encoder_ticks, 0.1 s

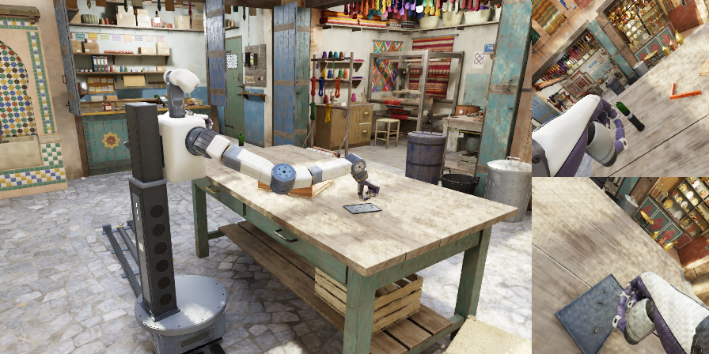R joints 48 55 -24 53 63 -62 -15, 635 -609 42, 0 0 -100, 100 -8 0, 0, tips 17 39 106, 19 52 108, 6 43 71, -10 41 63, -21 40 57. L joints -19 68 49 118 80 -62 2, 480 461 252, 42 -7 -91, -89 16 -42, 0, tips 18 -40 106, 20 -51 108, 7 -44 64, -10 -42 57, -21 -41 52. Torso joints 582. Base. Camera -685 -1508 609, 61 74 -28, 77 -64 -1
2596,2679,1775,2655,2769,1343,1879,0,17,39,106,19,52,108,6,43,71,-10,41,63,-21,40,57,1827,2816,2607,3393,2958,1342,2074,0,18,-40,106,20,-51,108,7,-44,64,-10,-42,57,-21,-41,52,582,0,0,2048

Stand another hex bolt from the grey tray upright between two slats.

2601,2681,1774,2659,2767,1337,1882,0,17,40,106,19,51,107,6,43,71,-10,41,63,-21,40,57,1827,2816,2607,3392,2958,1342,2074,0,18,-44,104,20,-47,105,7,-44,65,-10,-42,57,-21,-40,53,582,0,0,2048
